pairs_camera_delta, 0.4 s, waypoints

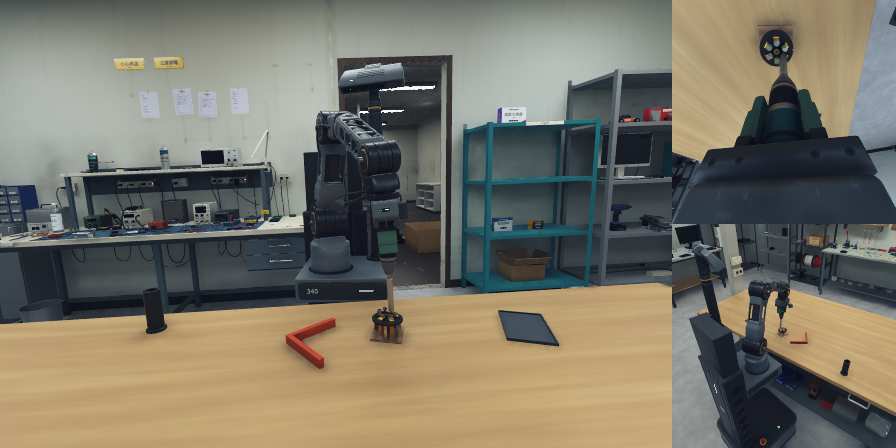R 114 46 719, 12 97 19, 9 -20 98, 35. Base. Camera 369, -4 -99 -15

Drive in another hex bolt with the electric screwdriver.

position x=+5 y=+6 z=+8 rotation rx=-2.3 ry=-0.2 rz=+2.2 grip=-35 | base forward=+0 left=+0 turn_left=+0.0
